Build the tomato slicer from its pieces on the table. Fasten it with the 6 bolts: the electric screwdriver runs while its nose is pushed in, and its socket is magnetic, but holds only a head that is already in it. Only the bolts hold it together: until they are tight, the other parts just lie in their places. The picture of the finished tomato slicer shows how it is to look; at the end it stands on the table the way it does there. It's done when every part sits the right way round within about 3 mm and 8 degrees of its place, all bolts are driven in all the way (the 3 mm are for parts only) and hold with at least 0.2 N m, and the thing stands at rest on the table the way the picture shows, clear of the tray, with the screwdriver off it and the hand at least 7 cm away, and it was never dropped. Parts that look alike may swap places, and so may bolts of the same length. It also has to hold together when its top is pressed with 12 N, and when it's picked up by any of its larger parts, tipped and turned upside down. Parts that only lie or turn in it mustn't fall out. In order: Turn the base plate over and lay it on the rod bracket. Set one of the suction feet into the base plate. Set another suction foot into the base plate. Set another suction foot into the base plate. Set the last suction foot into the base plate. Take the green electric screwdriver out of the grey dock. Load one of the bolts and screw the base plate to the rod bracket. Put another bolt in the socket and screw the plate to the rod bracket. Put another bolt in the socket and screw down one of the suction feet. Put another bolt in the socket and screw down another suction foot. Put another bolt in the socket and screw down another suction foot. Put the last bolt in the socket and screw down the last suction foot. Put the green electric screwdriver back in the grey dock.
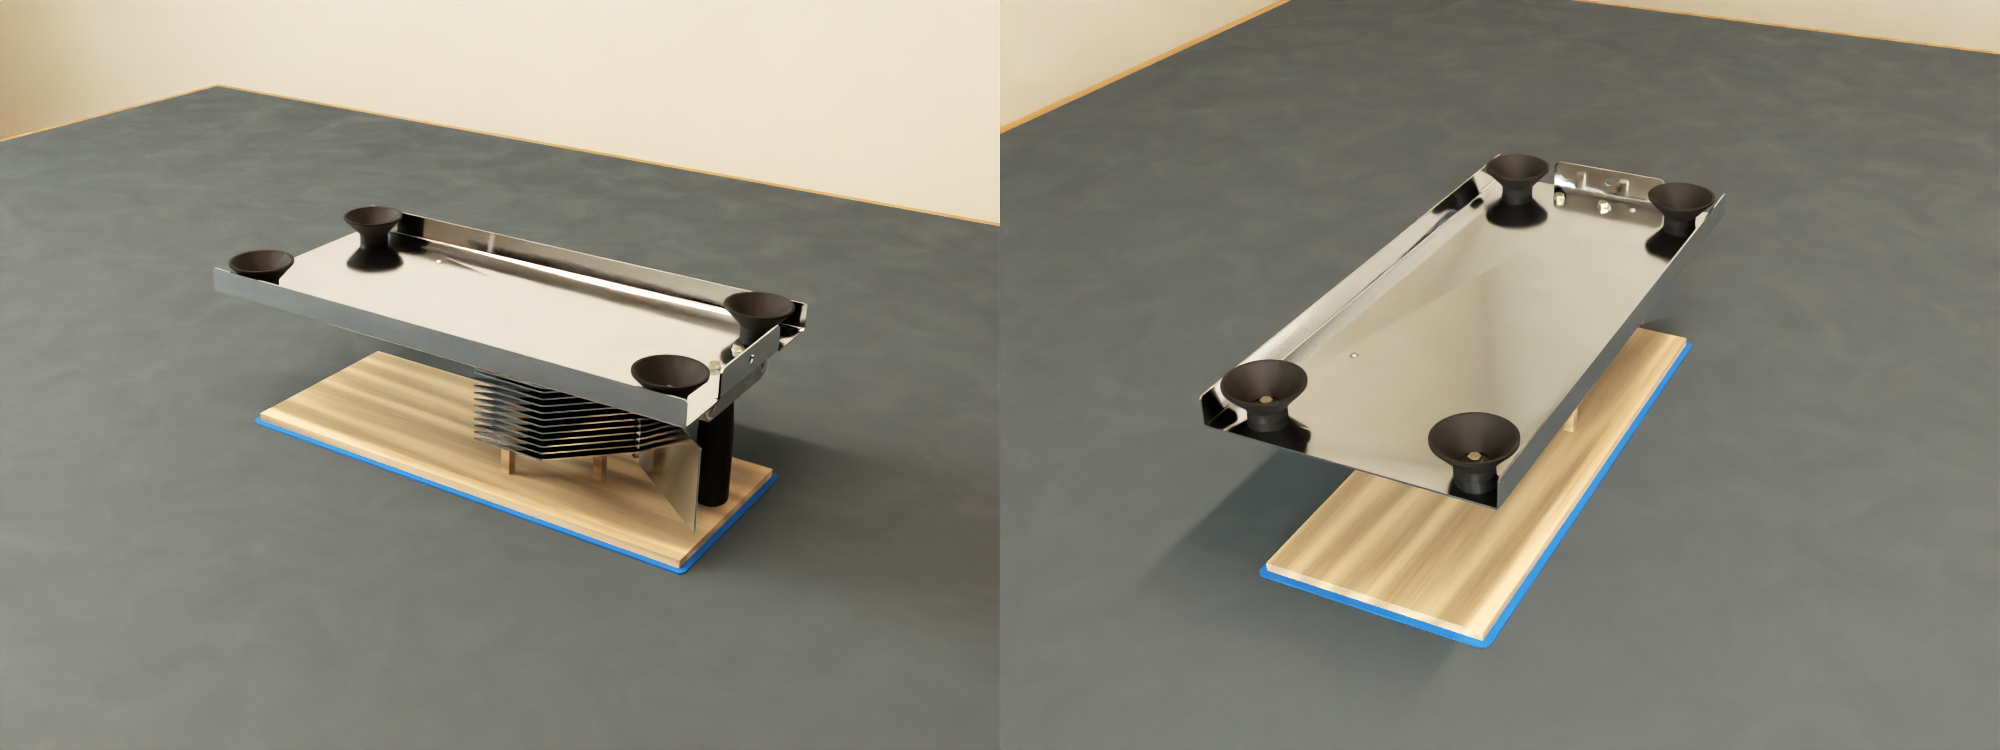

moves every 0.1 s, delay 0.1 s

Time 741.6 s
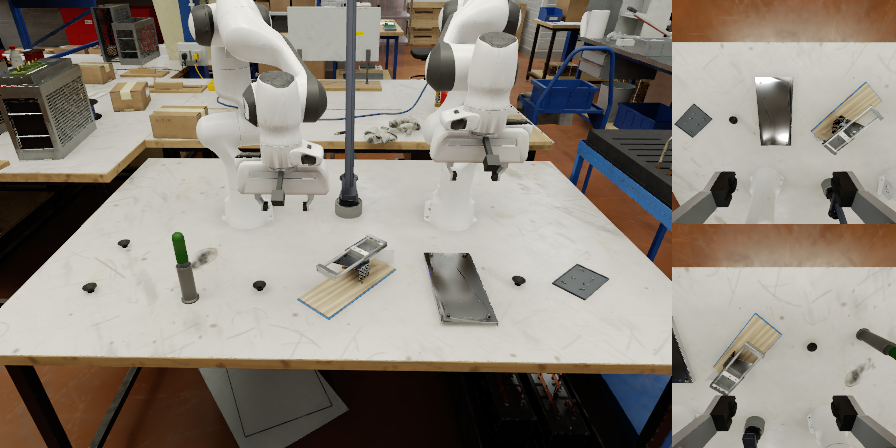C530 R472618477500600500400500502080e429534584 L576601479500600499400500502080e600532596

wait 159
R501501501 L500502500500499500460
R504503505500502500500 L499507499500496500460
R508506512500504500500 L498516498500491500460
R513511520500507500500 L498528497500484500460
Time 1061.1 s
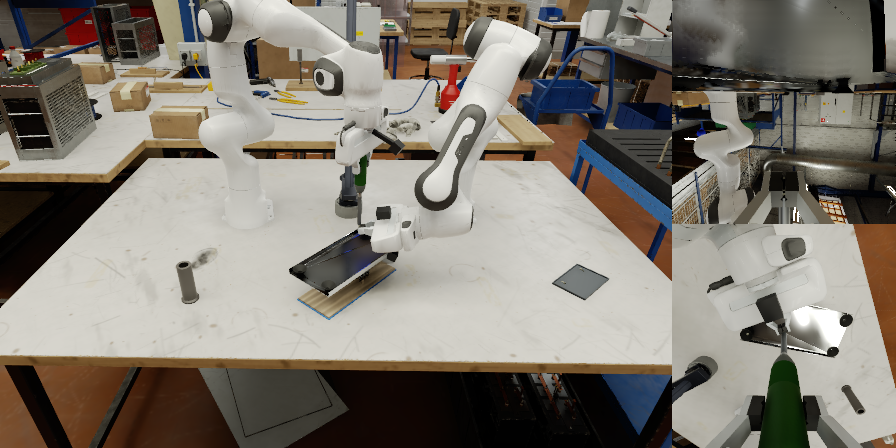C530 R516610514500600500453500412031e431532595 L516653514404522519481500402002e609544556

R500500500501475500500
R501499501500475500500
R501499501500475500500
R500499501500475500500
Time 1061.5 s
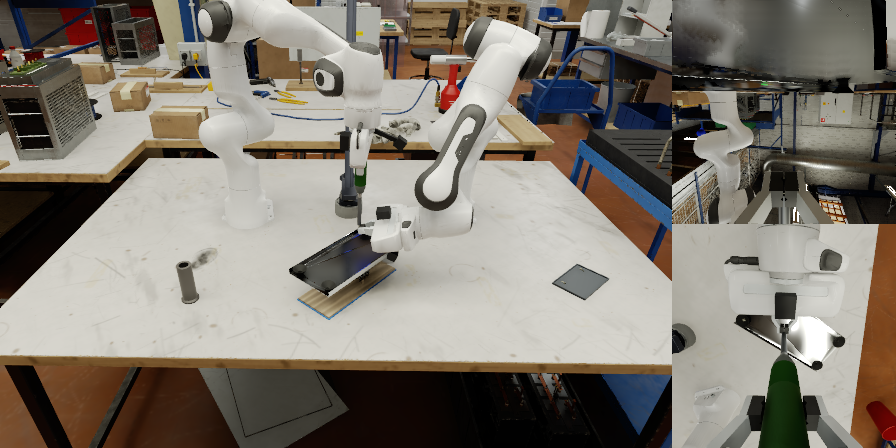C530 R516610514500600500489500401031e431532595 L516653514404522519481500402001e609544556

R499499500501475500500
R499499500501475500500
R500500500501476500500
R500500500500476500500
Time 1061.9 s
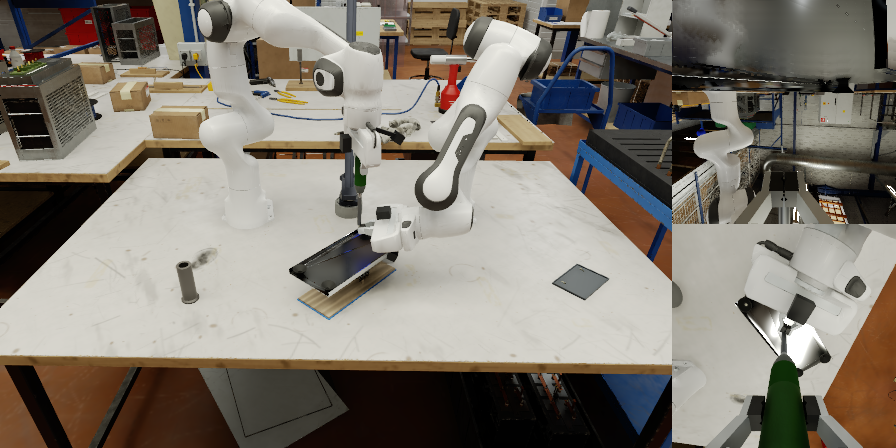C530 R516610514501600500528500404031e431532595 L516653514404522519481500402001e609544556

R500500500500484500500
R500500500500494500500
hold
hold
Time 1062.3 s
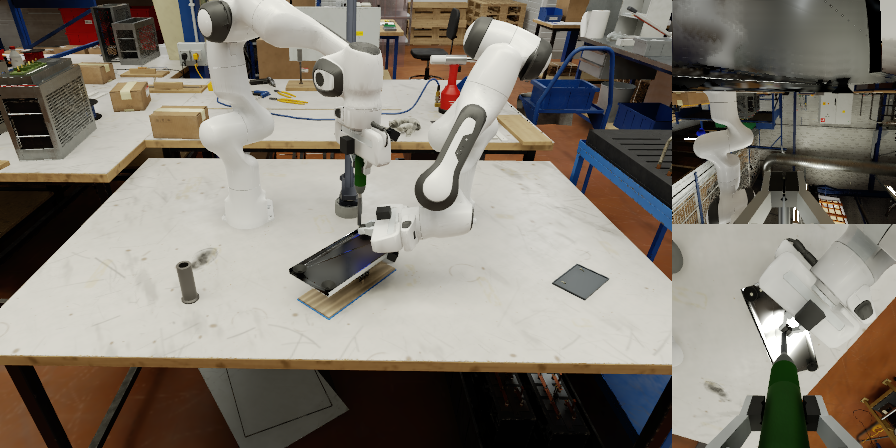C530 R516610514501600500549500413031e431532595 L516653514404522518481500402002e609544556

hold
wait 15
L500500500500500500515
L500500500500500500508
hold
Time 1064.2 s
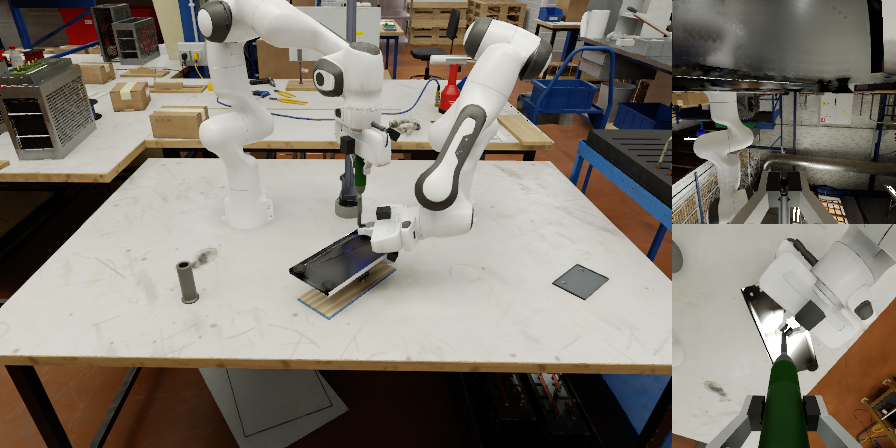C530 R516610514500600500549500413031e431532595 L516653514404522519481500402013e609544556

hold
hold
hold
R500498500
R500495500 L505499500
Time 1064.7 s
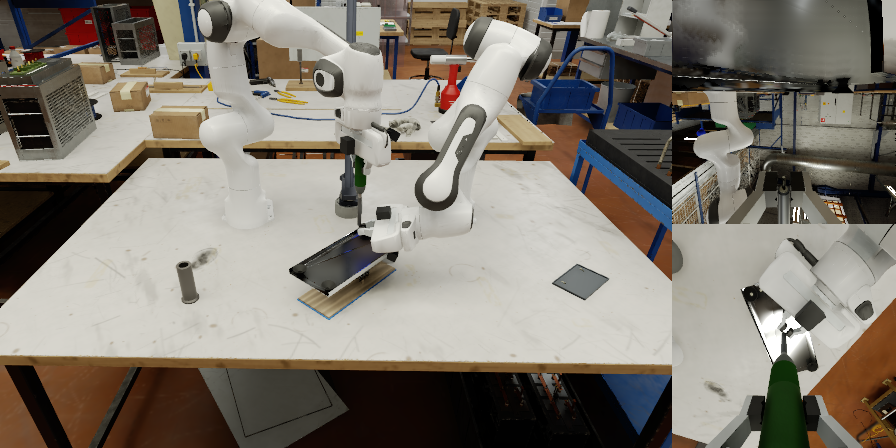C530 R516610514500600500549500413031e431532595 L516653514404522519481500402010e609544556

R501491501 L512497499
R506493503 L523495497
R514499506 L533493495499500499500
R524509511 L543496495497501497500
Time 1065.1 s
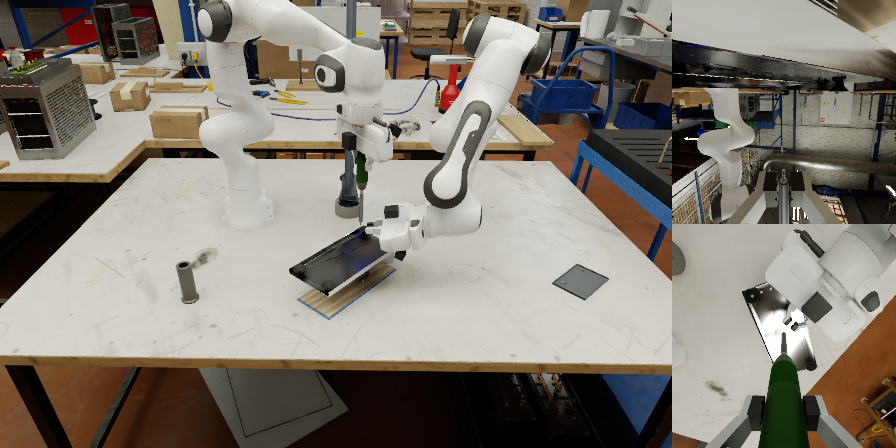C530 R518608514501600500549500413031e431532595 L523651513404522518481500402010e609543559

R532517513 L549502498495501494500
R537522515 L552509501492502492500
R538523515 L551513504490503490500
R535521514500499500500 L551514504490503488500
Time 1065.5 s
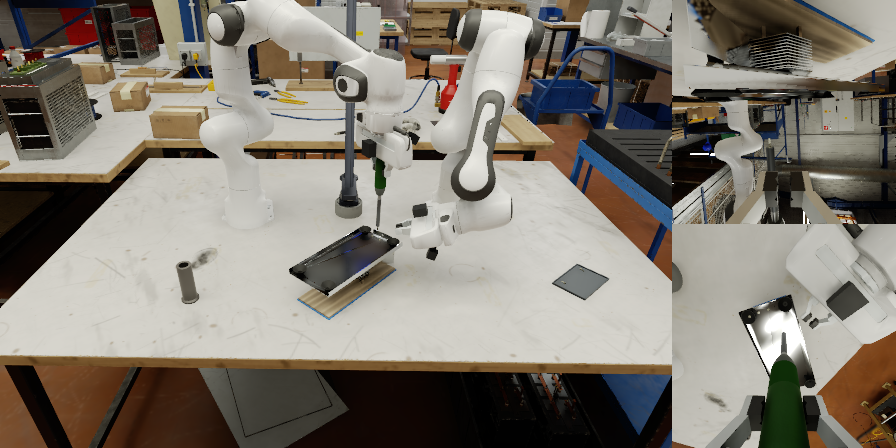C530 R531616520500600500549500413031e437534591 L543653512407533517479492403010e608538568

R528518511 L552513503490504487500
R518515508 L553513503490504488500
R508513504 L553513504490504488500
R501508501 L553514504490505487500
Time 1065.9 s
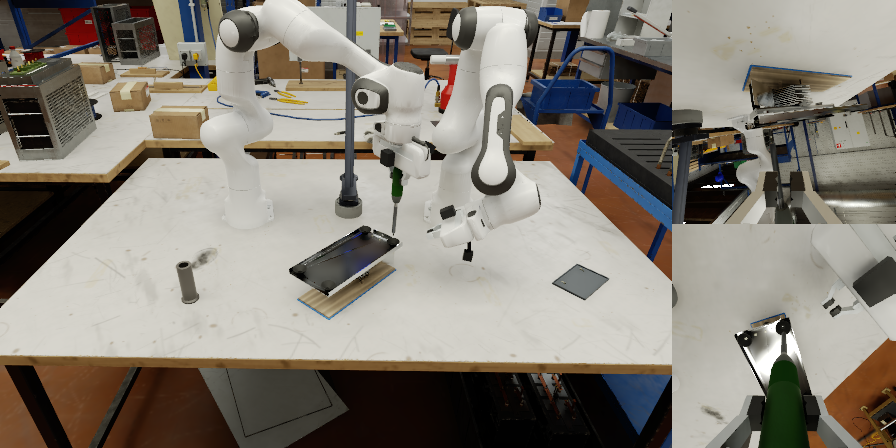C530 R541623524500600500550501413031e445537586 L563658514414549516473483405010e605535575

R499503500 L553514503490505487500
L553514503491505487500
L552513504491506487500
R500499500 L552513504492506487500
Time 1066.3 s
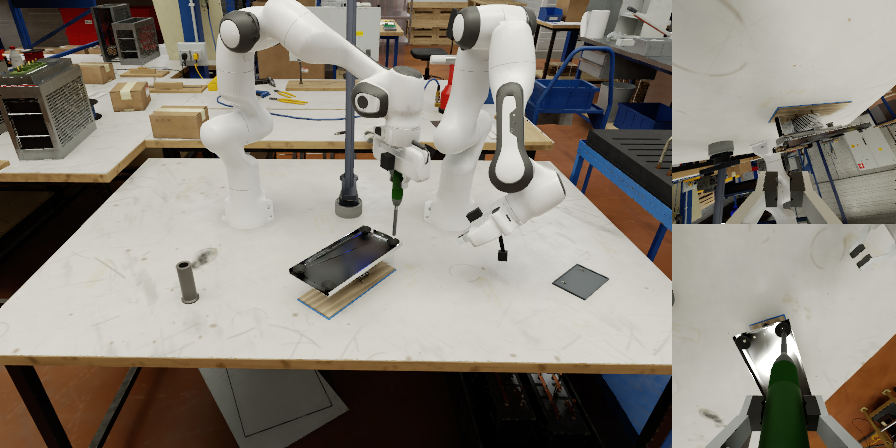C530 R542625524500600500550500413031e446537586 L588664515427567512462475411010e606534578

L553513503492506487500
L553513503492507487500
L552513502492507487500
L552513503492507487500
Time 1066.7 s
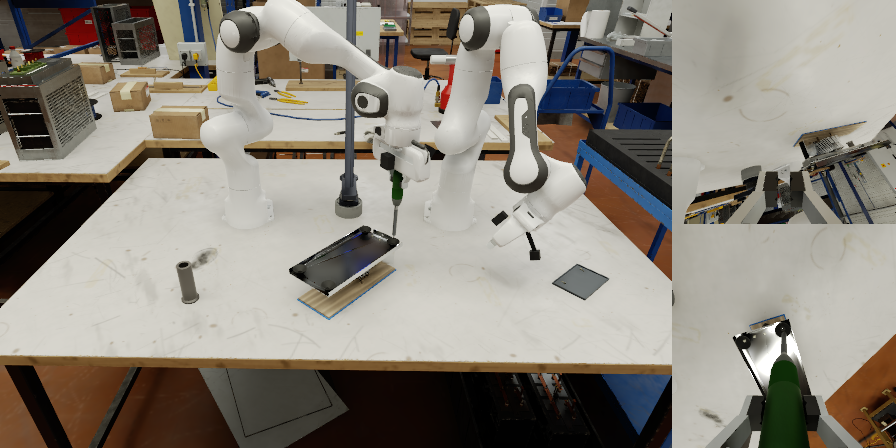C530 R542625524500600500550500413031e445537586 L610670517441580510449472419010e610534579

L553514504493507486500
L553514505493507486500
L551513505493507486500
L551512505494507486500e520504499
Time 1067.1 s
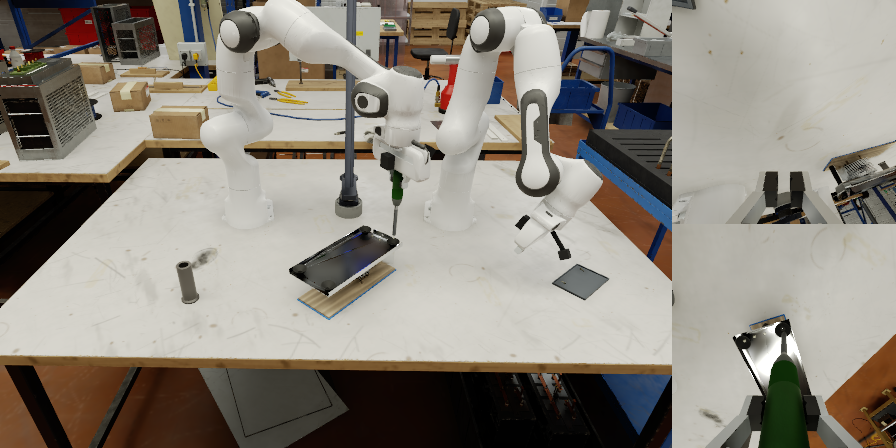C530 R542625524500600500550500413031e445537586 L632675519458590506436474428010e616536578

L552513504494508486500
L554513504494508486500
L554513504495508486500
L555514504495508486500
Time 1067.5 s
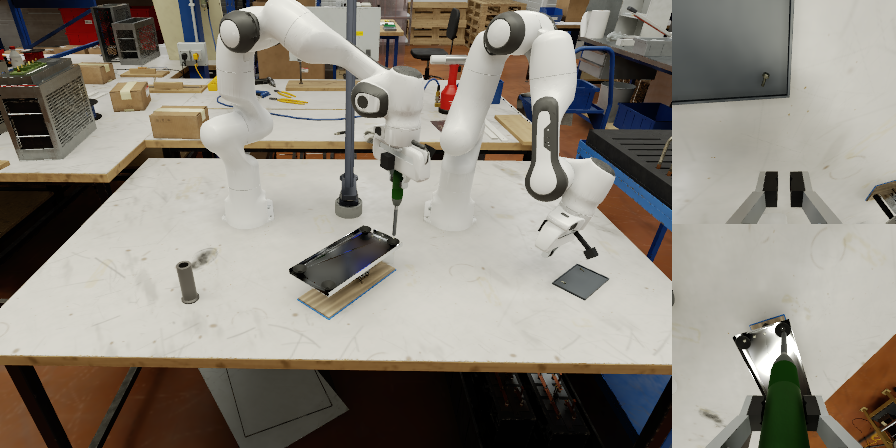C530 R542625524500600500550500413031e445537586 L652680520474597502425481437010e625538577

L555514503495507486500
L551511503496507487500
L545509502497507488500
L534507502497505491500
